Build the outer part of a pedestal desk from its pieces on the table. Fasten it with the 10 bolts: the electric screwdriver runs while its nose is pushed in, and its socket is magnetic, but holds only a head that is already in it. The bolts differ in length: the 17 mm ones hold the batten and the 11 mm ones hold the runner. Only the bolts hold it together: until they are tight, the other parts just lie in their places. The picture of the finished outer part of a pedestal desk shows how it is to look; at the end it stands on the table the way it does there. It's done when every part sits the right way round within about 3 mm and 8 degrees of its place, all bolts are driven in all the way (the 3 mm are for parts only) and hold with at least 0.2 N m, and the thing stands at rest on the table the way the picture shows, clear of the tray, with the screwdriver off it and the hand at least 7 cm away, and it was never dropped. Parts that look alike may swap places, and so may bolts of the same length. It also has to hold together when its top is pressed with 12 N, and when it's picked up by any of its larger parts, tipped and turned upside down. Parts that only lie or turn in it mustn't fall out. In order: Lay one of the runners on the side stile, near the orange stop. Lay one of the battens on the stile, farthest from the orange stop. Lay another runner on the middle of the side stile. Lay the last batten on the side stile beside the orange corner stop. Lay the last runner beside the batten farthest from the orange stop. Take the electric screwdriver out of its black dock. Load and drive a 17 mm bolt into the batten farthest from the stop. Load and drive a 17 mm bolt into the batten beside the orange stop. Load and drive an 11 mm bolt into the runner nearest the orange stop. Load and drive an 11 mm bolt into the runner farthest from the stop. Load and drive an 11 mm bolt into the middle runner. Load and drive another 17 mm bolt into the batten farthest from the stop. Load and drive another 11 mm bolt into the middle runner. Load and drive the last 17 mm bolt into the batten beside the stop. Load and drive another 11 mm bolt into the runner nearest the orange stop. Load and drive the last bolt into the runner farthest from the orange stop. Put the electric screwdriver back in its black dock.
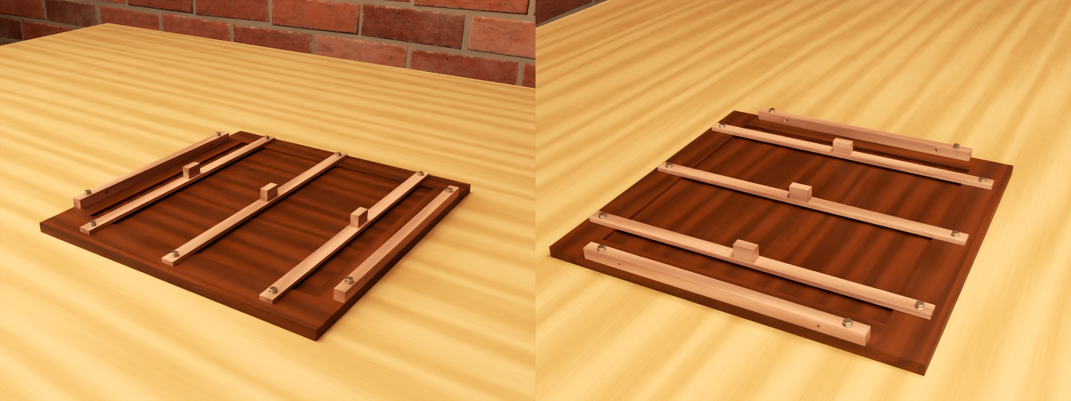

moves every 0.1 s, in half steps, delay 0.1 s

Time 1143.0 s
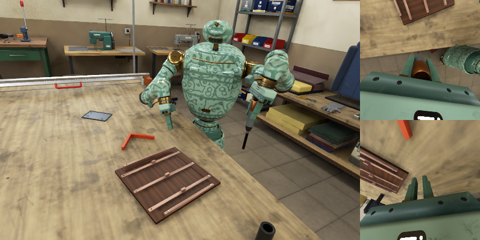C527 R498631487527589463523532592014e458620565 L579584441479598499489499599029e630563494

R418500533524562481500
R420500532523562484500
R423502533523562484500e459474537
R423504535523562484500
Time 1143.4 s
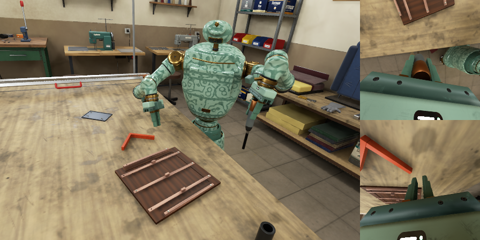C527 R480632494523592468566510575014e447614573 L579584441479598499489499599029e630563494

R423504535522562486500
R421502534521562487500
R424500530521562487500e471470534
R426500529519564490500
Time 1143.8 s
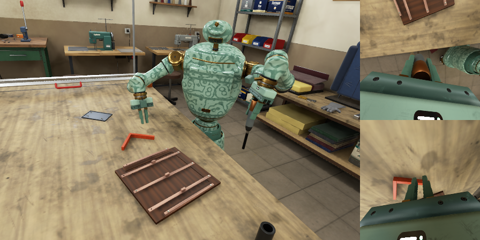C527 R463633502520594473593491536014e439608582 L579584441479598499489499599029e630563494

R426502531519564490500
R425502534519564490500
R423502535518564492500e480474530
R421502534517566493500
